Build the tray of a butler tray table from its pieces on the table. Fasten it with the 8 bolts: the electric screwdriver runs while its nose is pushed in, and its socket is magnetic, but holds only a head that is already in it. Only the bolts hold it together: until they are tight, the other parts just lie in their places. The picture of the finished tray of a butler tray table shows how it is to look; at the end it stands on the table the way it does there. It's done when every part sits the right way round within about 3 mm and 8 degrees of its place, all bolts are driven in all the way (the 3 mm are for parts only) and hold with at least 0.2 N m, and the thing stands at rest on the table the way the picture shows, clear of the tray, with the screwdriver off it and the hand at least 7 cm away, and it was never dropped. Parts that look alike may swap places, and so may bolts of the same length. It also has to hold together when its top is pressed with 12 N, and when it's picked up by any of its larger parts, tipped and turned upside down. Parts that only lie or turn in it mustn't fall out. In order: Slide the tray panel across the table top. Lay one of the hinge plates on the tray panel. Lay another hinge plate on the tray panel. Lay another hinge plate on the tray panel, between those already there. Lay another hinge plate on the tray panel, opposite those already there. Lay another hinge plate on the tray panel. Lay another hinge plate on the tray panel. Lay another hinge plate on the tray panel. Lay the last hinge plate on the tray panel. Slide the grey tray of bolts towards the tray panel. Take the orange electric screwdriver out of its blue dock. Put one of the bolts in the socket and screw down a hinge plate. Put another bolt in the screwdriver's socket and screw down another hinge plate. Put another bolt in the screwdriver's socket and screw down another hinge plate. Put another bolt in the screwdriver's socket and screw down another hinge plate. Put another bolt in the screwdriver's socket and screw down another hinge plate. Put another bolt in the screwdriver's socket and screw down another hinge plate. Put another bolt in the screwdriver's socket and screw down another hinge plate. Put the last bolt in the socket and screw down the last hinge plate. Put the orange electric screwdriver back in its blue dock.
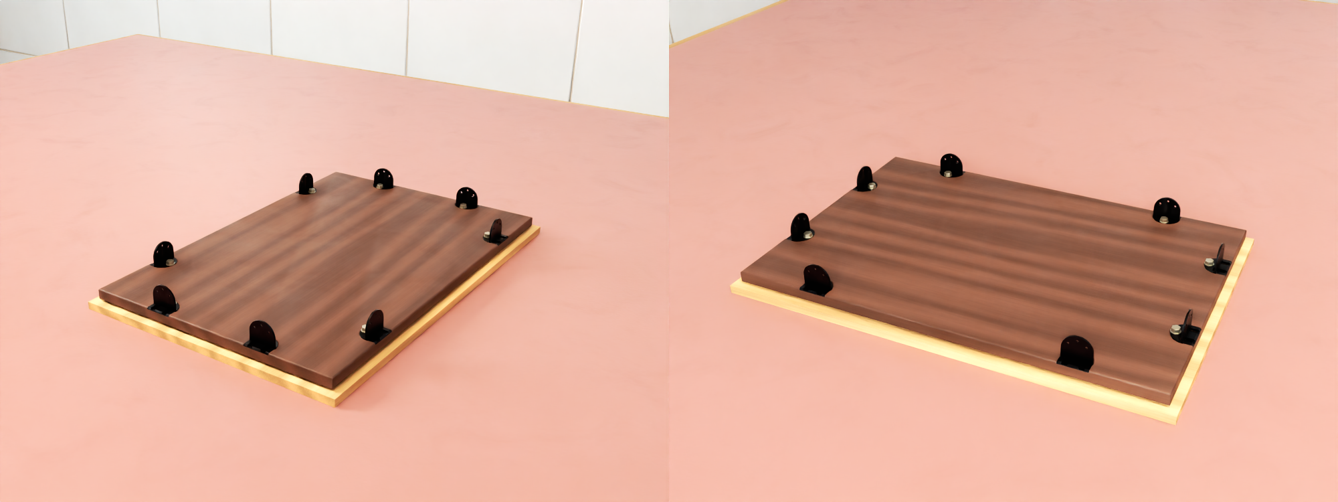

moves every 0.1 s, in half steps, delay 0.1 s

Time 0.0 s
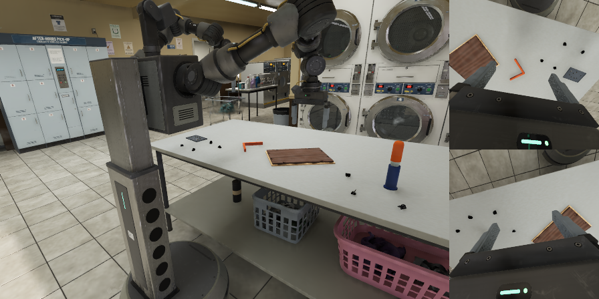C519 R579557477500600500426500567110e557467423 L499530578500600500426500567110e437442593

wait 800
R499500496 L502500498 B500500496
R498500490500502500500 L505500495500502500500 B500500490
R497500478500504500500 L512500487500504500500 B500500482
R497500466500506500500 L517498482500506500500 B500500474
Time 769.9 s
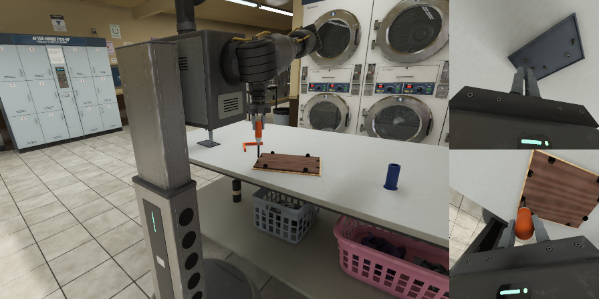C519 R538575539500600500599500515034e579480501 L472613629501600500509500600006e423518604

R505506503 L500508500
R505510503 L500514500
R502512502 L502520500
R500512500 L502522500500498502500
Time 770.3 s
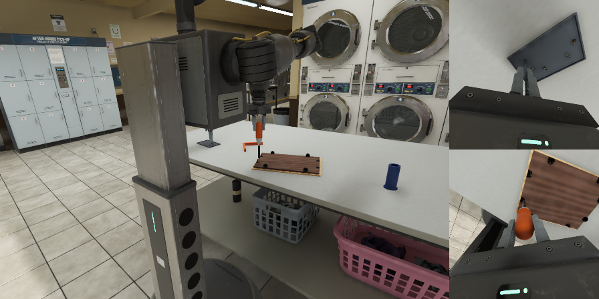C519 R539576540500600500599500515034e579481501 L472615630501600500509500600006e423519604

R498510500 L502522500
R498506500 L500518500
R498504500 L500514498
L500512498
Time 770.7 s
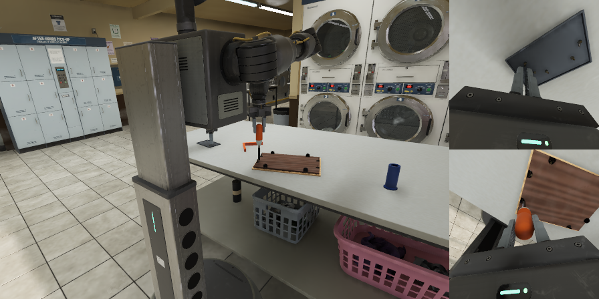C519 R539579540500600500599500515034e579483502 L472619630500600500508500600006e425521604

R500502500 L500510500
L498508500
R500500498 L500506498
R500500498
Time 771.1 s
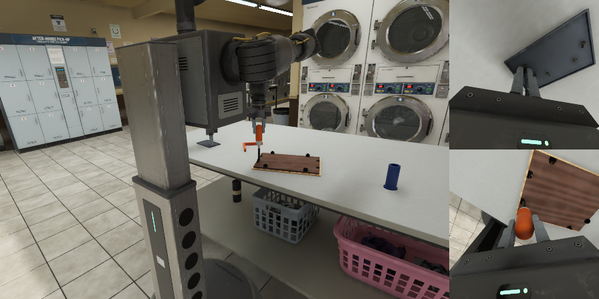C519 R539579540500600500599500515034e579483502 L472621630500600500508500600006e426522603

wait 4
R500502500
hold
hold
hold
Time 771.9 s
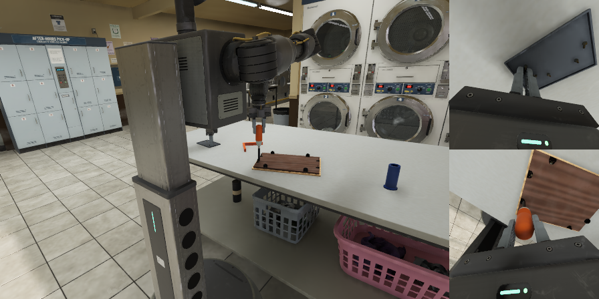C519 R539579540500600500599500515034e579483502 L472622629500600500508500600006e426523603

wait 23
R500500500
R500496500
R500494500
R500492500
R498494500
R498498498
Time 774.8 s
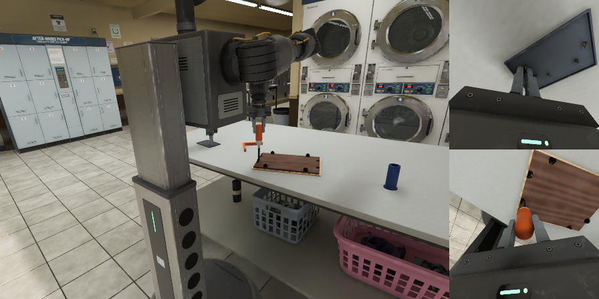C519 R539579540500600500599500515034e579483502 L472622629500600500508500600006e426523603

R498500498
R500502498
R500502498
R500504498
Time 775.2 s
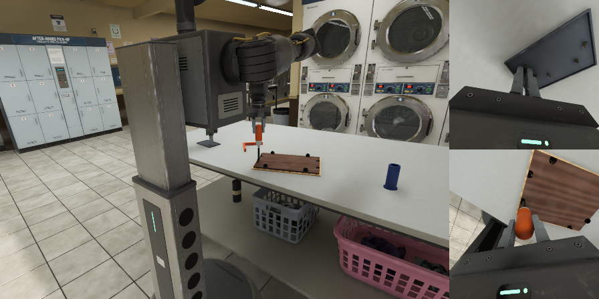C519 R539579540500600500599500515034e578483502 L472622629500600500508500600006e426523603

R500504498
hold
hold
hold
hold
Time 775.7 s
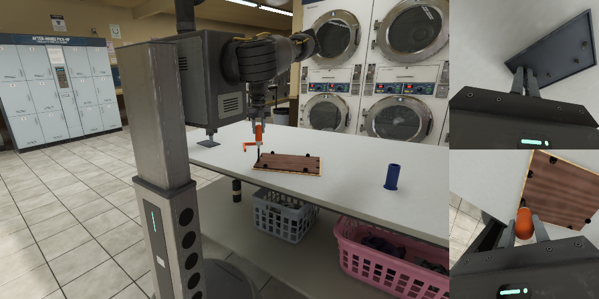C519 R538579540500600500599500515034e579484502 L472622629500600500508500600006e426523603

hold
hold
hold
hold
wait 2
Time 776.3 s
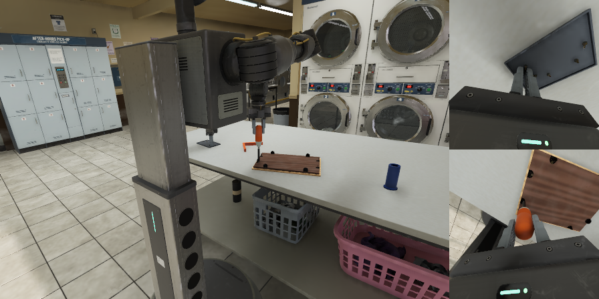C519 R538580540500600500599500515034e579484502 L472622629500600500508500600006e426523603

hold
hold
hold
hold
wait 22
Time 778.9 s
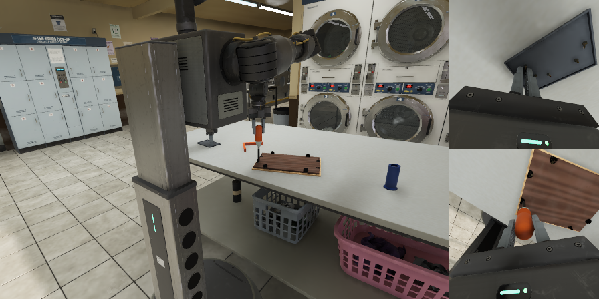C519 R538580540500600500599500515034e579484502 L472622629500600500508500600006e426523603

hold
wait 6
R498496500
R498492500
R500490500
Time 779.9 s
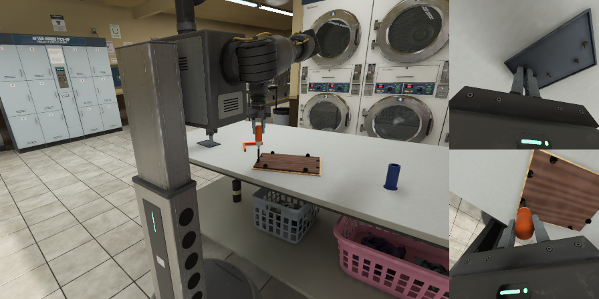C519 R538580540500600500599500515034e578484502 L472622629500600500508500600006e426523603

hold
R502496500
hold
R500500500
hold
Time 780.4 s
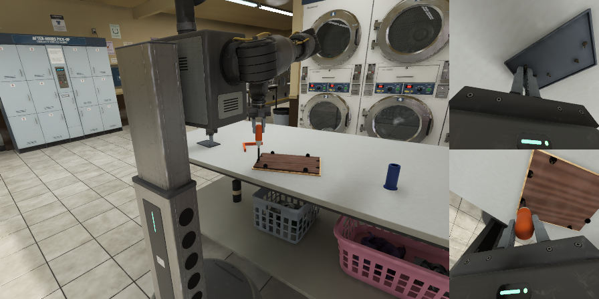C519 R539579540500600500599500515034e579483502 L472622629500600500508500600006e426523603

R500502500
R502500500
R502500498
hold
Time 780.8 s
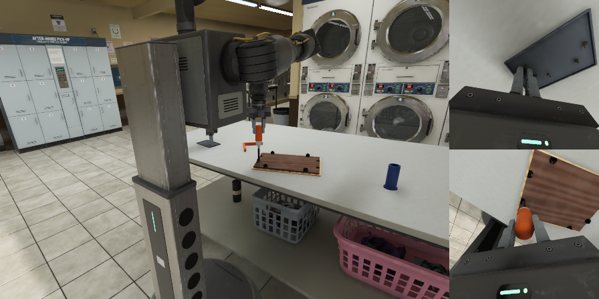C519 R539580540500600500599500515034e579484502 L472622629500600500508500600006e426523603

hold
hold
hold
hold
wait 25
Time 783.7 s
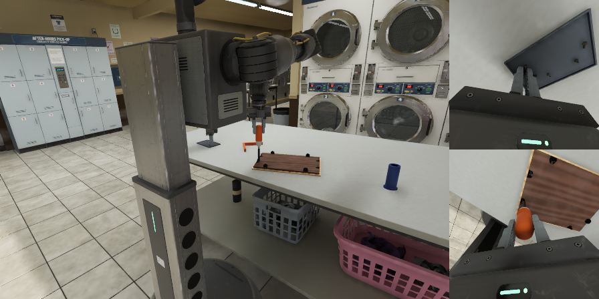C519 R539580540500600500599500515034e579484502 L472622629500600500508500600006e426523603

R500496500
R500492498
hold
R500494498
hold
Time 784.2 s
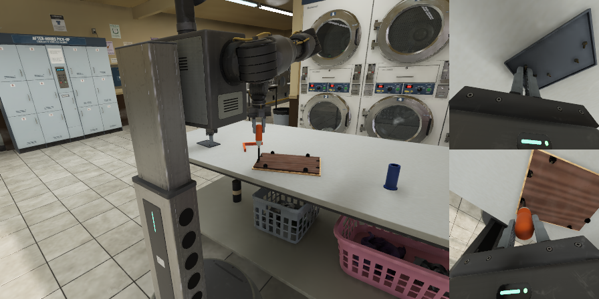C519 R539579540500600500599500515034e579483502 L472622629500600500508500600006e426523603

R498498500
R498500500
R498502500
R500502500
R500502500
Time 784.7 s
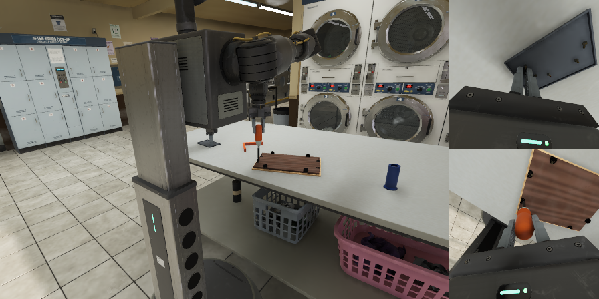C519 R538579540500600500599500515034e579483502 L472622629500600500508500600006e426523603

hold
hold
hold
hold
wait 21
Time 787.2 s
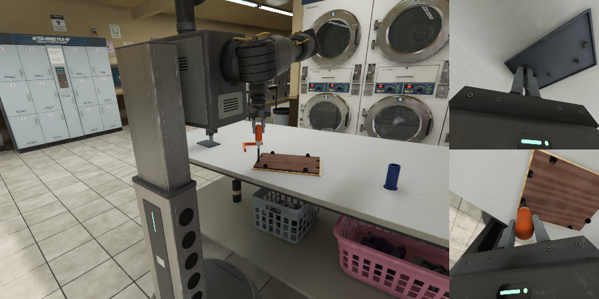C519 R538579540500600500599500515034e579484502 L472622629500600500508500600006e426523603

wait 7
R502498502
R502496502
hold
hold
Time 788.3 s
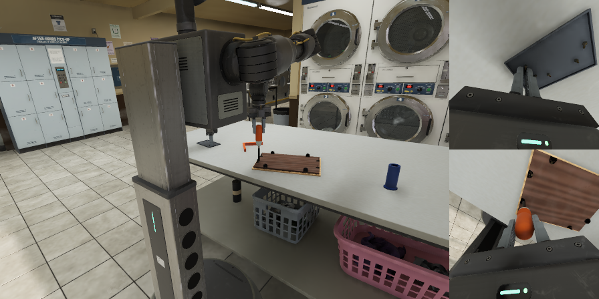C519 R539579540500600500599500515034e579484502 L472622629500600500508500600006e426523603

hold
R500498500
R500500500
R500502498
R500504498
hold
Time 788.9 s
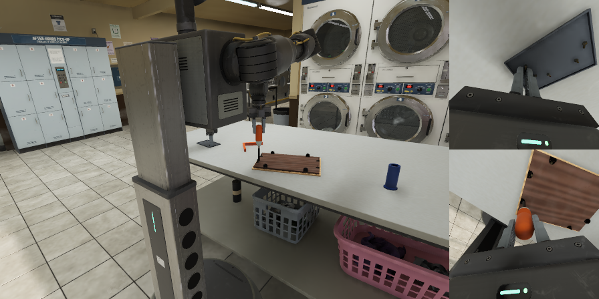C519 R539579540500600500599500515034e579484502 L472622629500600500508500600006e426523603

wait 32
R500502498
R500498498
R500496498
R500494500
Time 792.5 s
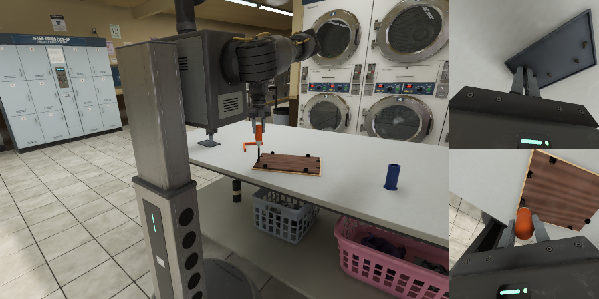C519 R539579540500600500599500515034e579484502 L472622629500600500508500600006e426523603

hold
hold
R498498498
R498500498
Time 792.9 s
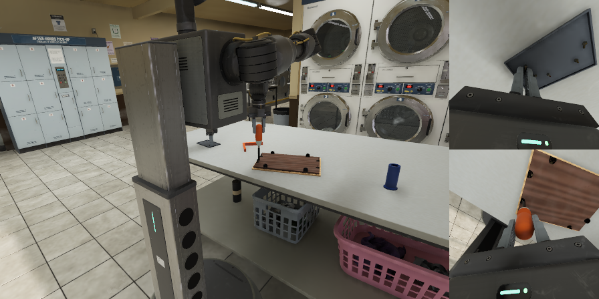C519 R539579540500600500599500515034e579483502 L472622629500600500508500600006e426523603

hold
R500502500
hold
hold
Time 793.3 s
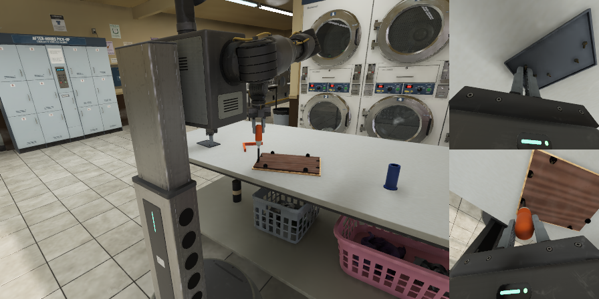C519 R538579540500600500599500515034e579484502 L472622629500600500508500600006e426523603

hold
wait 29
R500496498
R500492498
R502490500
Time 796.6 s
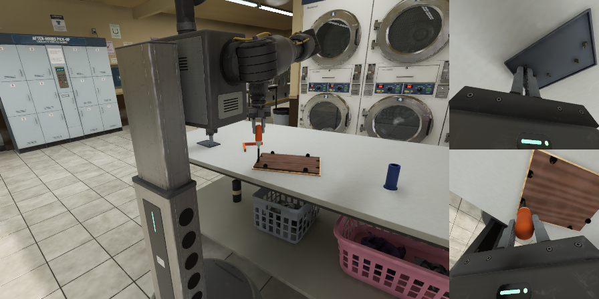C519 R538579540500600500599500515034e579484502 L472622629500600500508500600006e426523603

hold
hold
R500500500
R500502500
R500504500
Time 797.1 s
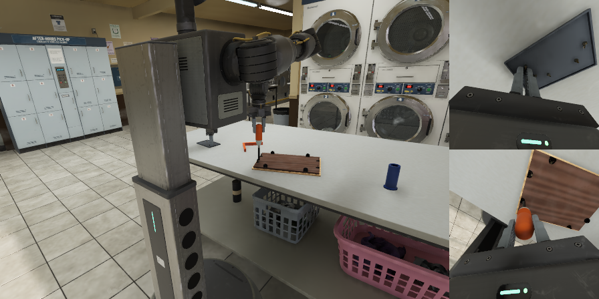C519 R539579540500600500599500515034e579483502 L472622629500600500508500600006e426523603

R500504500
hold
R498502498
hold
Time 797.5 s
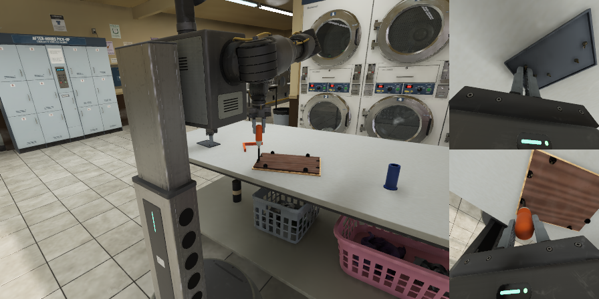C519 R539579540500600500599500515034e579484502 L472622629500600500508500600006e426523603

hold
R500502500
hold
hold
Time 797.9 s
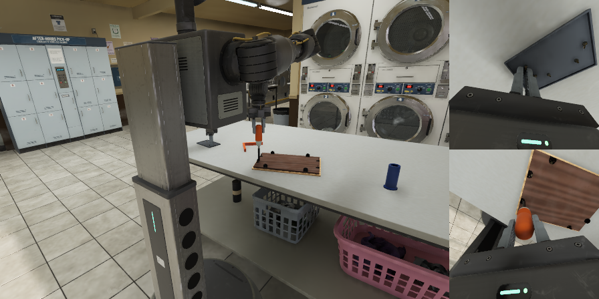C519 R539579540500600500599500515034e578484502 L472622629500600500508500600006e426523603

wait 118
R500500500
R500498498
R500494498
hold
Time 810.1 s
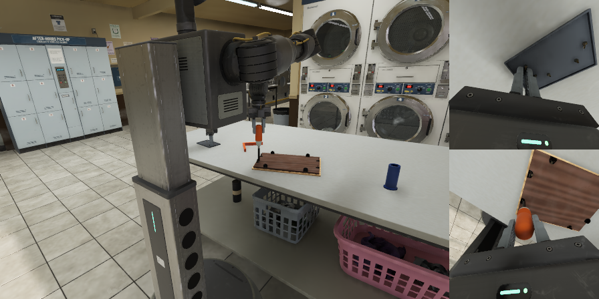C519 R539579540500600500599500515034e578484502 L472622629500600500508500600006e426523603

R500494500
R500498500
hold
R500502500
hold
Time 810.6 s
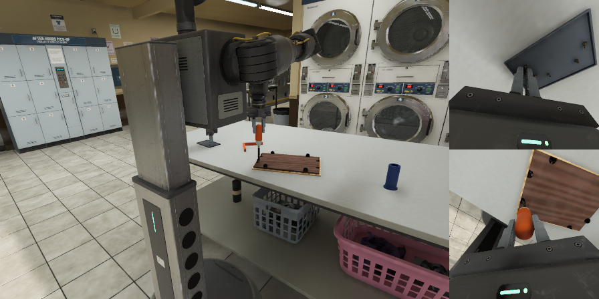C519 R539579540500600500599500515034e579483502 L472622629500600500508500600006e426523603

R500502498
R500502500
hold
hold
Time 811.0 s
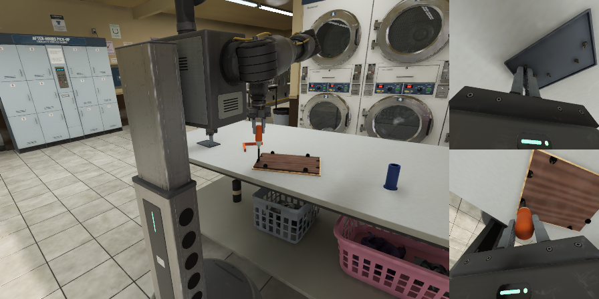C519 R539580540500600500599500515034e579484502 L472622629500600500508500600006e426523603

hold
hold
hold
hold
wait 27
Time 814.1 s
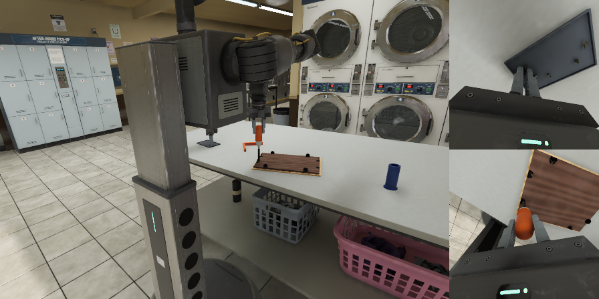C519 R539580540500600500599500515034e579484502 L472622629500600500508500600006e426523603

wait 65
L498500500
L496500501
L494500501
L496500501
hold
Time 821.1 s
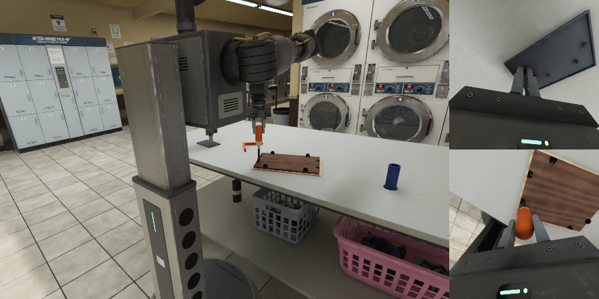C519 R539580540500600500599500515034e579484502 L472622630500600500508500600006e425523603

hold
hold
hold
hold
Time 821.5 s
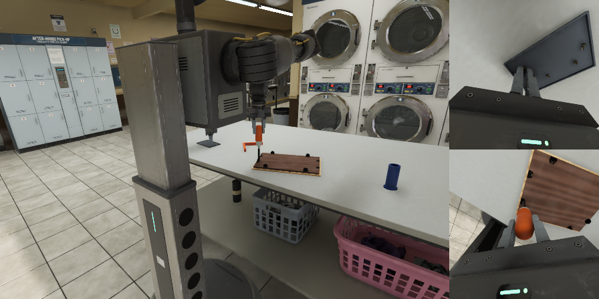C519 R539580540500600500599500515034e579484502 L471622630500600500508500600006e425523603

hold
hold
hold
hold
hold
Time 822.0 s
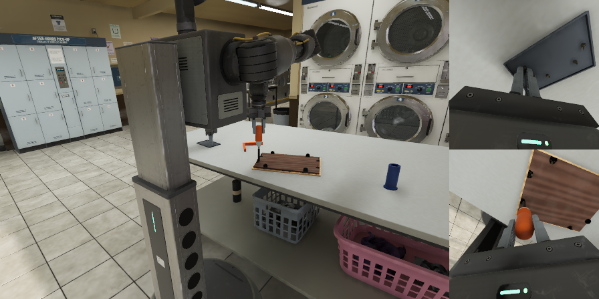C519 R539580540500600500599500515034e579484502 L471622630500600500508500600006e425523603

hold
hold
hold
hold
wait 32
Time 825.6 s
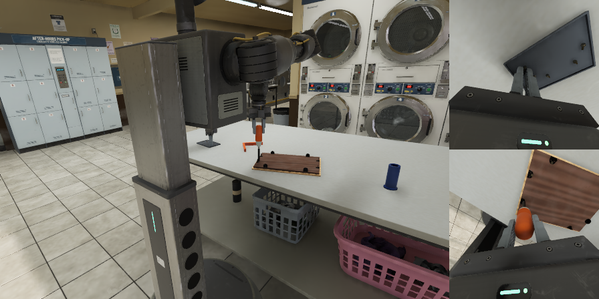C519 R539580540500600500599500515034e579484502 L471622630500600500508500600006e425523603

hold
hold
L500500500500500500494
hold
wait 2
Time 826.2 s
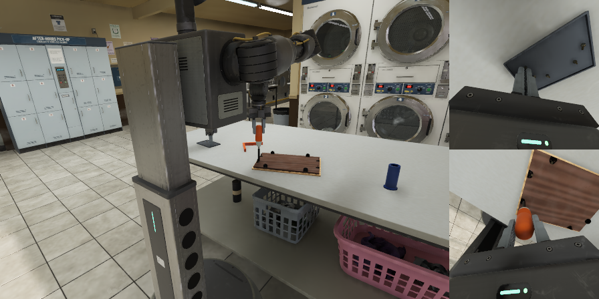C519 R539580540500600500599500515034e579484502 L471622630500600500508500600002e425523603

R500500498
R498504498
R498508498 L500494500
R498508498 L500486502
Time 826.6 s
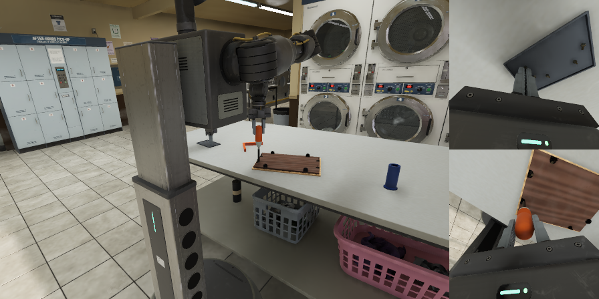C519 R538580540500600500599500515033e579484502 L471622630500600500508500600002e425523603

R498508498 L500474500500502500500
R500510500 L503464495498506498500e492474508
R500510500 L512458487497518497500
R500510500 L524458478495534495500
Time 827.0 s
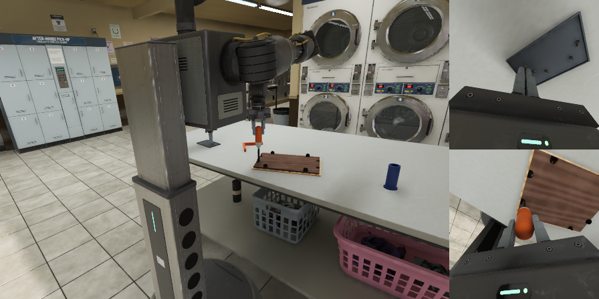C519 R538581540500600500599500515034e578485503 L472616629501600500511500599002e424520604

R500510500 L542466466494554491500
L561480454493574487500
R500510500 L575490442494590483500
L578498436496598480500
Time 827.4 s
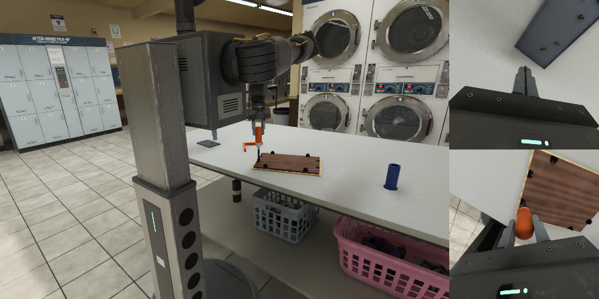C519 R538582540500600500599500515034e578486503 L481610621507600494551502586002e425515605

L576500436499598476500e529494500
L578502436500598473500
L580504437504598471500
L582506437506598470500
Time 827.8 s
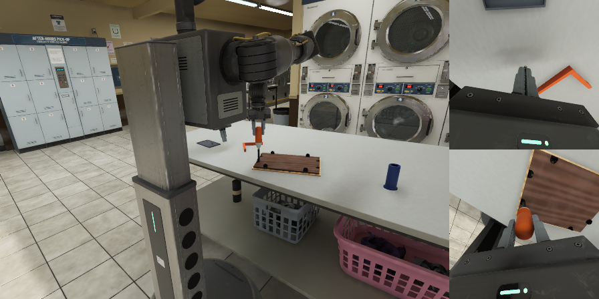C519 R538582540500600500599500515034e578485503 L497610608516598486594489534002e431515605

L580506437507594468500
L578504438511594467500
L578504436514594462500
R500508498 L580500437516594462500e545500492
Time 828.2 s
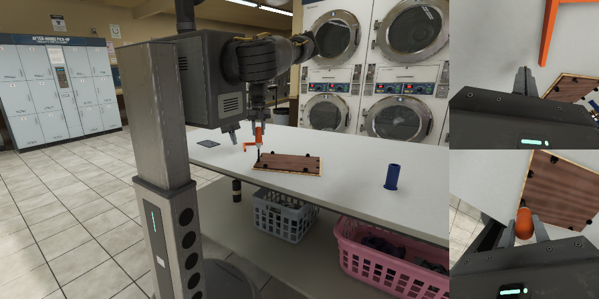C519 R538582540500600500599500515034e578486503 L513611595526594478589468468002e440516604

L578502438518590459500
L579502440520590459500
L579500440521588456500
L583498439525588454500
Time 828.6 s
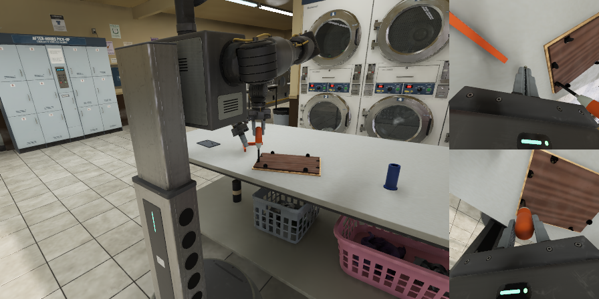C519 R538582540500600500599500515034e578486503 L529612583535589470540457419002e449517601

L580498435526586451500
L576500436528582449500e553504478
L573504439530578448500
L564508447528570453500
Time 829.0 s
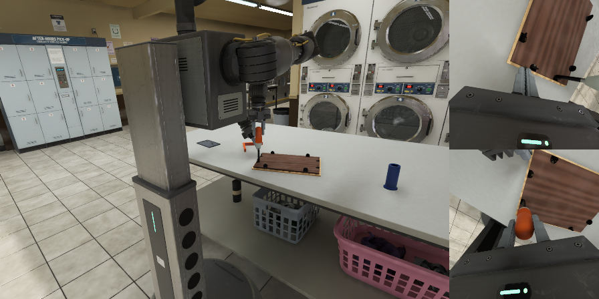C519 R538582540500600500599500515034e578486503 L545611569544581462473471408002e461518597

L554514455526558459500
R500506500 L542518468520542469500
L528522479512526479500
L514522489506512490500
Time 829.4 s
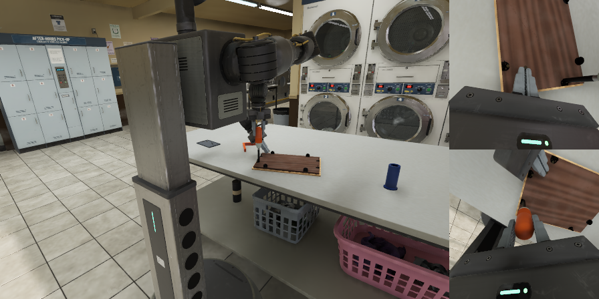C519 R538582540500600500599500515033e578486503 L555614561549576457437497422002e470521592

L503516497
L502510500
L500504502500500500500
hold
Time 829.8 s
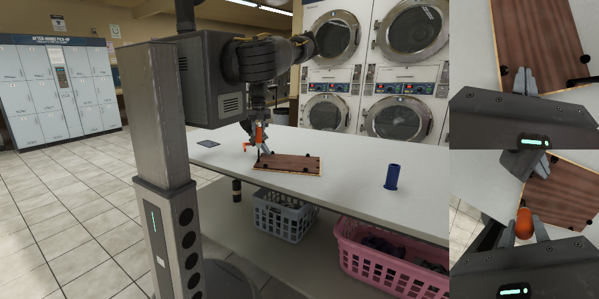C519 R538582540500600500599500515034e578486503 L556617560550575457434500424002e471524590

hold
hold
hold
hold
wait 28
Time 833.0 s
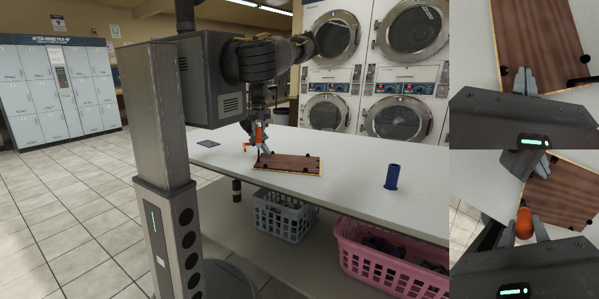C519 R538582540500600500599500515034e578486503 L556617560550575457434500425002e471524590

hold
hold
hold
hold
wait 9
